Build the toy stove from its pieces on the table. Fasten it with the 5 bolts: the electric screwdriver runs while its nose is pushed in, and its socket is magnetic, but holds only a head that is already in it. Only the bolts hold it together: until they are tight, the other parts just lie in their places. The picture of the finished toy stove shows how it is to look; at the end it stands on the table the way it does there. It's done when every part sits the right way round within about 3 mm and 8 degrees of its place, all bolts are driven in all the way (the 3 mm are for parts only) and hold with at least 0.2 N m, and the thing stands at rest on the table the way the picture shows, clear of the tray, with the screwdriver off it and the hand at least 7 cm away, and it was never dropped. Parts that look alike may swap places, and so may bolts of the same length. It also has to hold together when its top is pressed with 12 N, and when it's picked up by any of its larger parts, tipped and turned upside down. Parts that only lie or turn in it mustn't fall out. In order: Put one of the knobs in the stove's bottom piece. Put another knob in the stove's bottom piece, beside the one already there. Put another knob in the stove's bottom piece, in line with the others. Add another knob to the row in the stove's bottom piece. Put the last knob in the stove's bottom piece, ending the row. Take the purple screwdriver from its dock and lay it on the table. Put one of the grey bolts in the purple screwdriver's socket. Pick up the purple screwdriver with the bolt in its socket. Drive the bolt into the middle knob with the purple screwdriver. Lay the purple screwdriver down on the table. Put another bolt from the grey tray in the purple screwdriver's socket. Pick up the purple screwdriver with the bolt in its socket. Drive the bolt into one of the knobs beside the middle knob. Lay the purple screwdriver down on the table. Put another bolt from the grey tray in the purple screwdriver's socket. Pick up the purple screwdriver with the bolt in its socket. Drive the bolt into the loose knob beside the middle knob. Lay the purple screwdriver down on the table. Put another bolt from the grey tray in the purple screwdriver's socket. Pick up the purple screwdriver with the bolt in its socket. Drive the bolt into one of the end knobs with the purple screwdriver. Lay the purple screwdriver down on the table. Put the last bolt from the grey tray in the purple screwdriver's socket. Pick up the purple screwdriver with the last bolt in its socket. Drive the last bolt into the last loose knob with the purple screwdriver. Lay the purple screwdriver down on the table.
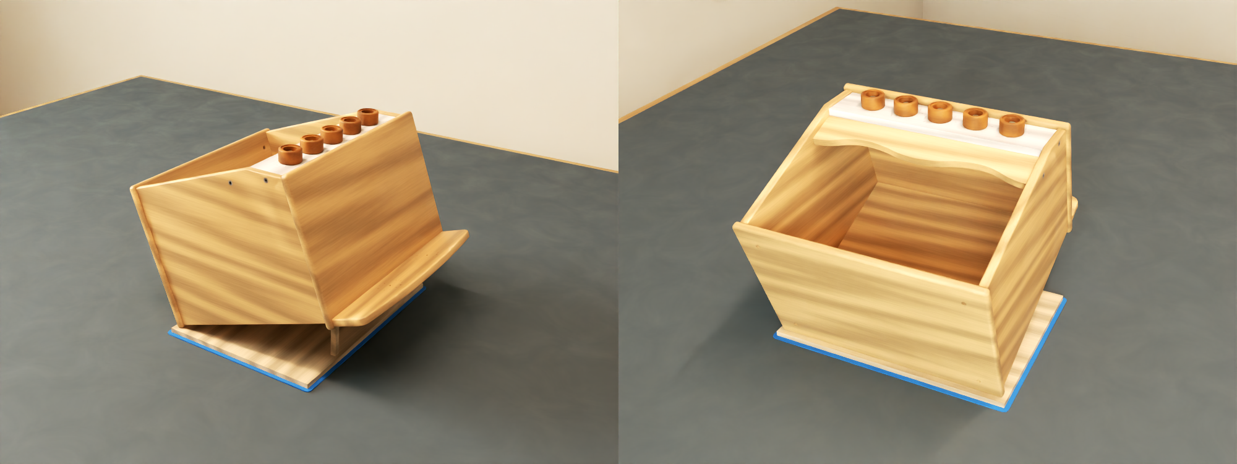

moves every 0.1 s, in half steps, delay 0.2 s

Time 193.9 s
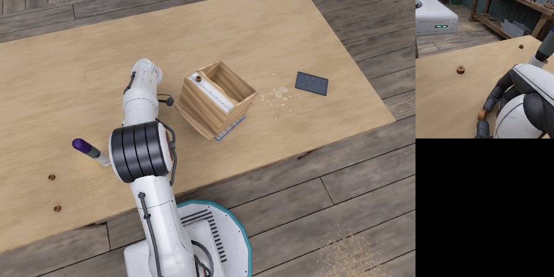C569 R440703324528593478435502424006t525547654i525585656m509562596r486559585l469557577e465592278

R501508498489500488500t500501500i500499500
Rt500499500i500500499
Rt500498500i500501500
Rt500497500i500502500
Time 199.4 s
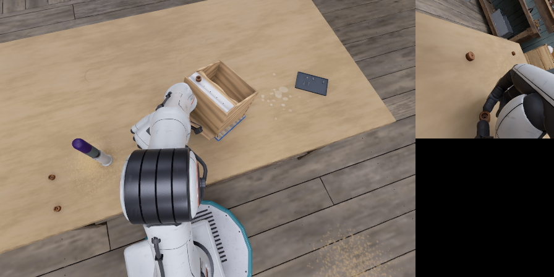C569 R443701322481597518434501425006t524546654i525585657m509562597r486558586l470557578e479574261

R494504501462500459500
R497508501467500458500
R498510499471500460500
R498512499471500463500
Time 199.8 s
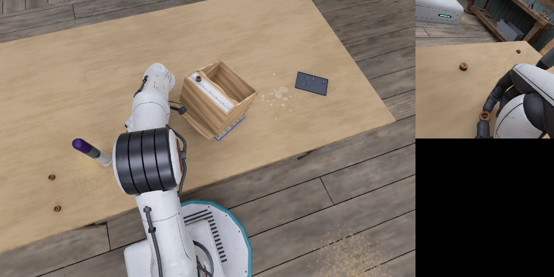C569 R442702323512599489434500425006t524546654i525585657m509562597r486558586l470557578e471584272

R500512500474500470500
R500512500480500476500t500502500
R499508497488500485500t500501500i500499500
Rt500499500i500501500
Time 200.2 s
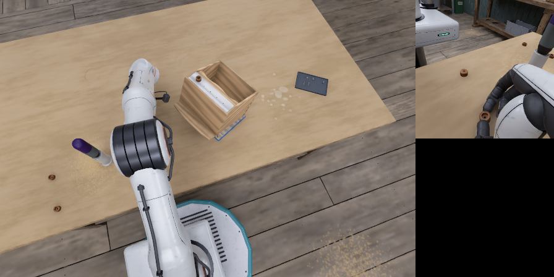C569 R442704323536588471435502424006t524546654i525585657m509562597r486558586l470557578e463598282

hold
Rt500498500i500503500
Rt500497500
Rt500495500i499505500
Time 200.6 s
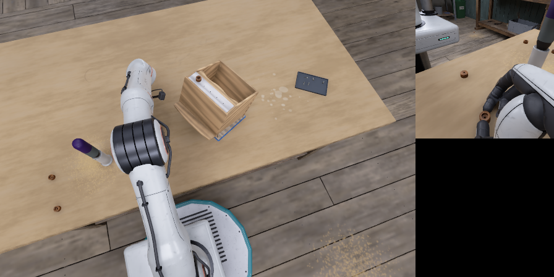C569 R442704323541585468435502424007t524546654i525586656m509562597r486558586l470557578e461602284

Rt500495501i499505501
Rt499495501i499505501
hold
Ri499503501
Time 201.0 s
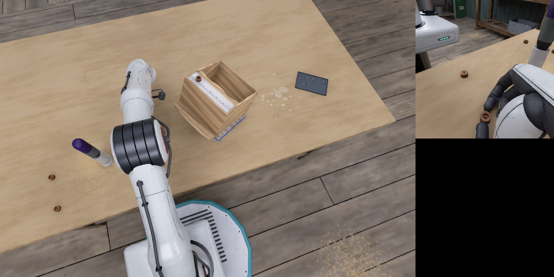C569 R442704323541585468435502424013t525541654i525590656m509562597r486558586l470557578e461602284

R501502498
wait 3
Rt499499501i499502502
hold
Rt499500501
hold
Rt499500500
R502500497506500509500
R502498497513500517500t499500500
R502496497520500524500
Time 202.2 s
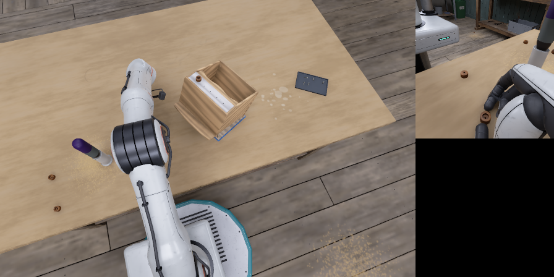C569 R442704323541586468435502424015t524540655i524591656m509562597r486558586l470557578e461602284

R504496498526502530500i499501501
R504498498526502533500
R506500499526500533500t501501500
R504502498521500530500t501502500
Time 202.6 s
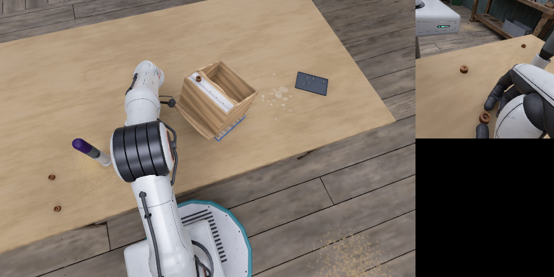C569 R442704323522596482434501425015t523540654i524592657m509562597r486558586l470557578e466592278

R503504499519500526500i500498500m499500508r500499507l500498507
R503504499512502515500t501505500i501495500
Rm500500506
R501504498500500500500i501495500
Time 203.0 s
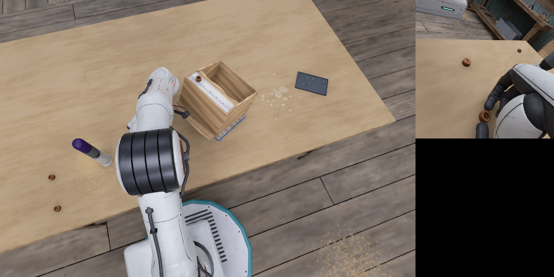C569 R443704323502600497434499425013t524542654i525590656m509562602r486557591l470556582e472584272

Rt499502500i500496500
Rt499502501i500496501
Rt500499500i499500500l501500499
Rt500501499i500498499m500500497r500501498l501501497
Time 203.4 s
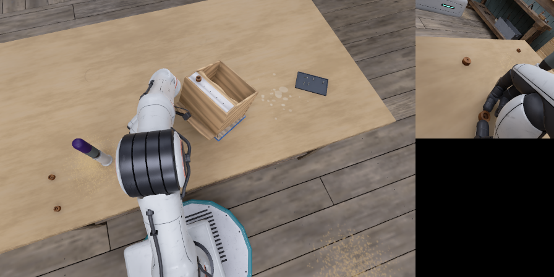C569 R443704323501600498434499425006t525546654i525586656m509562605r486557593l469555585e473583271

Rt501503498i501497498m500499495r500500496l501501496
Rm500500495r500500496l501501496
Rt500504499i500496499m500500495r500500496l501501496
R501502498m500500496r500501496l501501497
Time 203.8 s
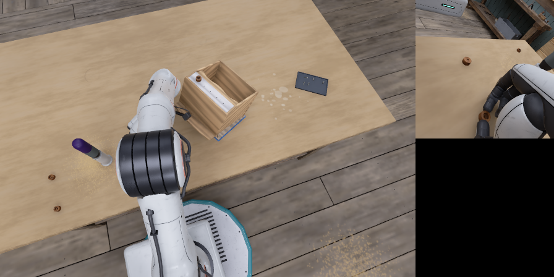C569 R443704323501600498434499425006t525546653i525585655m509562602r486557591l470556582e473583271

Rm500500496r500501496l500501497
Ri501496499m500500496r500501496l500501497
Rm500500496r500501496l500501497
Rm500500496r500501496l500501497
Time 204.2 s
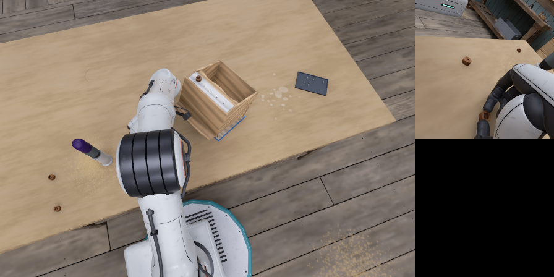C569 R443704323501600498434500425005t525546653i525585655m509562596r486558586l470557577e473583271

Rm500501497r500501497l500501497
Rm500501497r500501497
Rm500502498r499502498
hold
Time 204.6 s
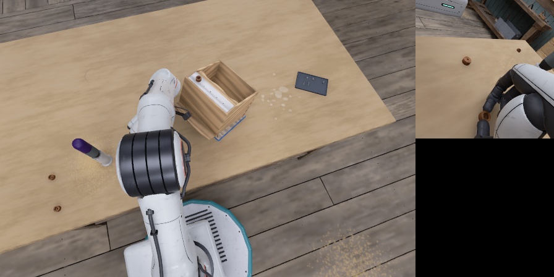C569 R443704323501600498434500425005t525547653i526584655m509562591r486559581l469559574e473583271

hold
Rr500501499
hold
hold
Rt501504499
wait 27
R502496497
R502486497
R503466499499500502500
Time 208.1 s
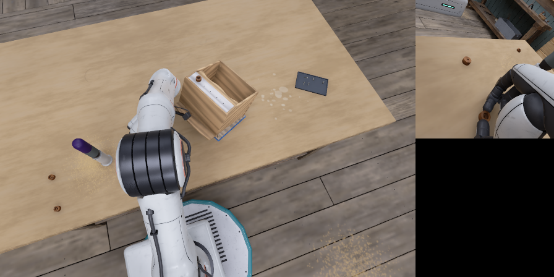C569 R443704323501600498434500425006t525547653i526584655m509564589r486561579l469559573e473583271

R503444502i500495499
R511424509500504500500
R523408517500508500500t501505499
R537402528498514499500
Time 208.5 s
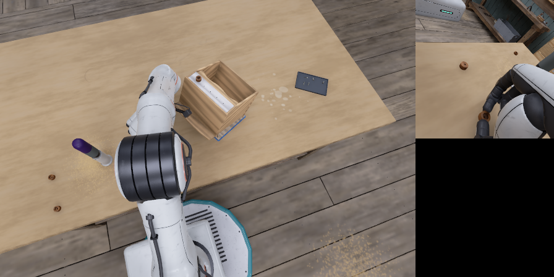C569 R443698323500600498434499425006t525547654i526584656m509564589r486561579l469559573e474580268

R548406537498520499500
R555414544497526501500
R561420546497528501500
R565428550498530499500
